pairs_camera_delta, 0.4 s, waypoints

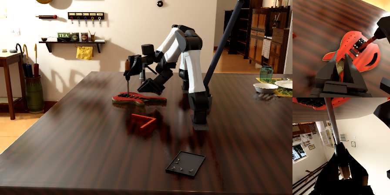R -110 -128 1661, -71 31 -63, 70 21 -69, 27. L -37 -43 1627, -72 69 2, -22 -26 94, 24. Camera 1262, 1 -96 -28

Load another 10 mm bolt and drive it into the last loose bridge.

R: position x=-2 y=-13 z=-6 rotation rx=-1.1 ry=-1.9 rz=+1.4 grip=-10
